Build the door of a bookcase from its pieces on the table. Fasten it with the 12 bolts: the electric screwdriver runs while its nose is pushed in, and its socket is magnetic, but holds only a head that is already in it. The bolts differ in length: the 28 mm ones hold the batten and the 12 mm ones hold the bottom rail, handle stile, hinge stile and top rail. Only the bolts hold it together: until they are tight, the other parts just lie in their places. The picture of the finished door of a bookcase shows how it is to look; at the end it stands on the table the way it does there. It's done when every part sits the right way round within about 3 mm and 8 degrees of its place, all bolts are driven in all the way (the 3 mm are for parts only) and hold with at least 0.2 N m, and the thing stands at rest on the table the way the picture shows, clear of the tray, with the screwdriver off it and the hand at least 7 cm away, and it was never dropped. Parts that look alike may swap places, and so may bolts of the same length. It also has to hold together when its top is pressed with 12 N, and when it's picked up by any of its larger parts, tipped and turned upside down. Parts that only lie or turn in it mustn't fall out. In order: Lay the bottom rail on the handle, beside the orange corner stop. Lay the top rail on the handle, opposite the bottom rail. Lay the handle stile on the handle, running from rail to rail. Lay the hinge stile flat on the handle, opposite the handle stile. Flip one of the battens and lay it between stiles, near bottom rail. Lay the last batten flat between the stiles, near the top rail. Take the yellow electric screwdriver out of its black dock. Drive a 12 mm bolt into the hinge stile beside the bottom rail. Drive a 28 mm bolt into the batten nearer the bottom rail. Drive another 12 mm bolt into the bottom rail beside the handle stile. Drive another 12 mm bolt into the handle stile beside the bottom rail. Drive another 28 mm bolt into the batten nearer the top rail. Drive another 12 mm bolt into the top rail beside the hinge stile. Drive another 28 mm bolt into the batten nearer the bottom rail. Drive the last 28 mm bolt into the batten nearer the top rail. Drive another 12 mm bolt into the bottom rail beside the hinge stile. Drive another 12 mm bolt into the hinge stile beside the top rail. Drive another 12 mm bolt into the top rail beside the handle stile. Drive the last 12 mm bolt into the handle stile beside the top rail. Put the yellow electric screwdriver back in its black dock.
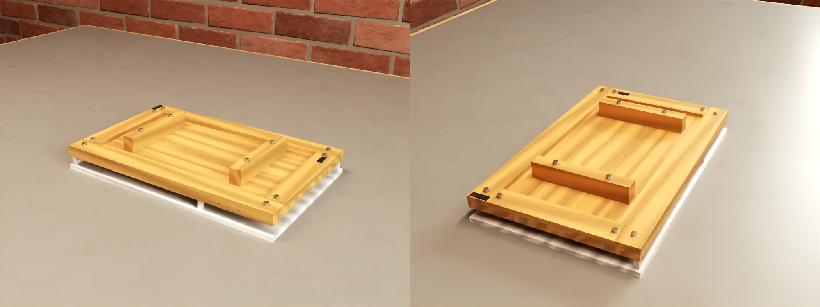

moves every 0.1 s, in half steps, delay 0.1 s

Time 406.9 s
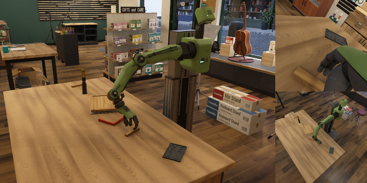C521 R494676577507600506580498440050t515515625i524579625m506580625r490540566e507587629

R492516507
R499508503499500503500
hold
hold
R500500500
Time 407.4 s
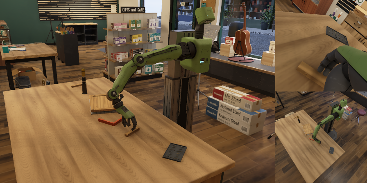C521 R492678579505600504580498440050t515515625i524579625m506580625r490540566e506588631

hold
R500504500498500501500
R500508500499502503500
R501512502499502503500
R503510501499502503500
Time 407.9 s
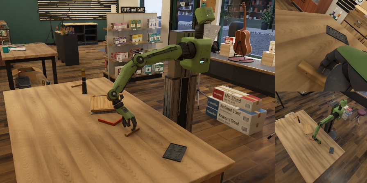C521 R492680579504600503580499439050t515515625i524579625m506580625r490540566e506589632

R500508500
R500498500500500500500
hold
hold
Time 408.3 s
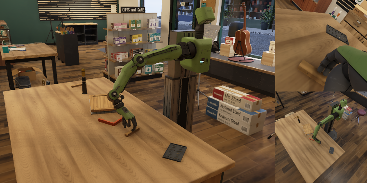C521 R492680579504600502579498439050t515515625i524579625m506580625r490540566e506589632

hold
hold
hold
R500500500
hold
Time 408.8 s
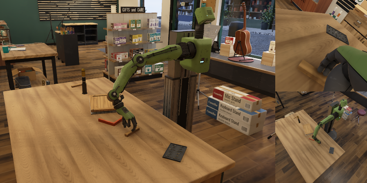C521 R492680579504600503579499439050t515515625i524579625m506580625r490540566e506589632

hold
R503502497
R505504496
R507504495
R505504496
R507504495500500500500
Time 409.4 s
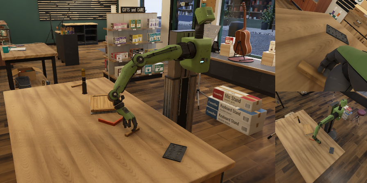C521 R493680578503600502579499439048t515515625i524579625m506577624r490540566e506589632

R505504496m500503502
R505504496501502502500m500504502
R506506498m499504502
R504508498m499502501
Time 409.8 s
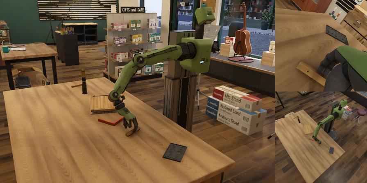C521 R494680577503600502579498439050t515515625i524579625m507581626r490540566e507589631

R503506501
R503506501m500499500
R504506498501500502500i500499501
R505506496m500498500
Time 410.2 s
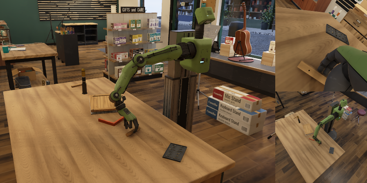C521 R495681577503600502579499439051t515515625i524580625m506582626r490540566e507589631

R507504497
R508502494m500497500
R508500494i500498500
R510498494i500498500
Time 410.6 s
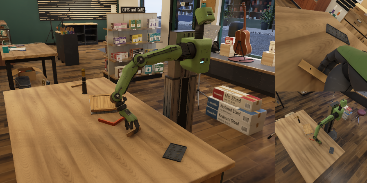C521 R496682575502600502579500439050t515515625i524580626m506580626r490540566e507589630

R510498492i500499500
R511498491
R510500492i500501500
R510500492
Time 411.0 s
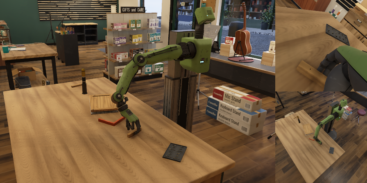C521 R498682574502600502579500439049t515515625i524579626m506579626r490540566e507588630

R510498492
R508498493
R505500496500502500500
hold
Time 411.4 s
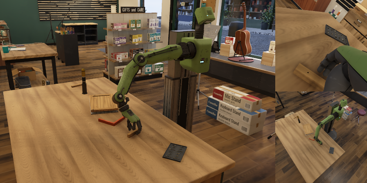C521 R500682572502600502579500438049t515514625i524579626m506579626r490540566e507587629

hold
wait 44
Rt500503500i500496500m500495500
R504502500t500505500i500494500m500494500
R506504500500502500500t500505500i500494500m500494500
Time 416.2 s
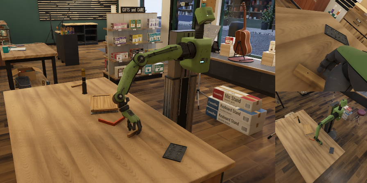C521 R500682572502600502578500438046t515516625i524577626m506576626r490540566e507587629

R504504500t500505500i500495500
Rt500501499i500497499m500498499
Rt500506499i500496499m500496499r500500499
Rt500502500i500500499m500500499r501500500
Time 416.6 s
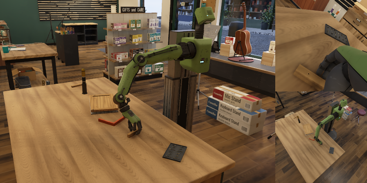C521 R501683572502600502578500437035t515521624i524571625m506571625r490540566e507587629

Ri500501500m500501500
hold
Rr499500500
Rr499500500
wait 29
Rt500502500i500498500m500498500
Rt500505500i500496500m500495500
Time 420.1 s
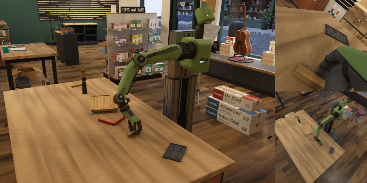C521 R501683572502600502578500437034t515523624i524571625m506571625r490540566e507587629

hold
Rt500504500i500496500m500495500
Rt500504500i500496500m500495500
Rt500504500i500496500m500495500
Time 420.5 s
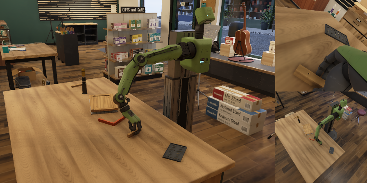C521 R501683572502600502578500437023t515528624i524567625m506565625r490540566e507587629

Rt500504500i500496500m500495500
Rt499504500i500496500m500495500
Rt499504500i500496500m500495500
Rt500499500i500496500m501500500
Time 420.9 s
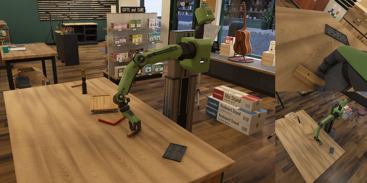C521 R501683572502600502578500437014t515532625i524562625m506560626r490540566e507587629

Rt500501499i500499500m500498499
Rt500507498i499499499m500496498r500500499
Rt501512497i499497499m500494498r500500497
Rt501515496i499495498m500493497
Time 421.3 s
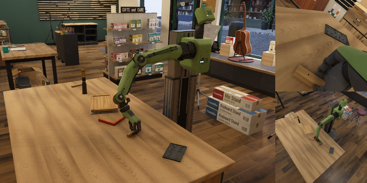C521 R501683572502600502578500437013t515532624i523561625m506560626r490540566e507587629

Rt501513496r500500497
Ri499494498r500500497
hold
Rr500500497
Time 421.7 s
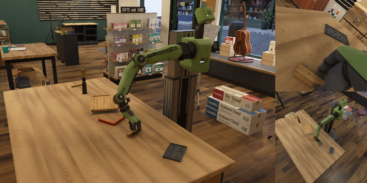C521 R501683572502600502578500437011t515534624i523560625m507560626r490540561e507587629

Rr500501497
hold
Rr500501498
Rm499492497r500501498
hold
